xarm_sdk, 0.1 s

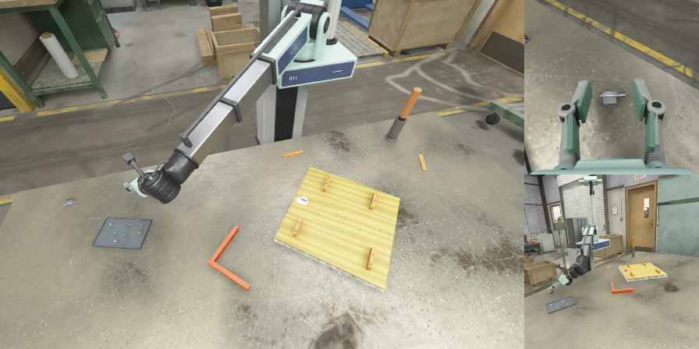R 439 -727 42, -67 -54 -51, -63 78 0, 49. Base. Camera 1029 -439 670, -61 16 -77, 26 96 -1
arm.set_servo_cartesian([438.6, -726.8, 41.6, -179.8, -59.5, -141.0])
arm.set_gripper_position(435)
base.move(0.0, 0.0, 0.0)

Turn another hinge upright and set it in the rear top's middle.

arm.set_servo_cartesian([437.2, -726.7, 33.6, -180.7, -60.0, -139.2])
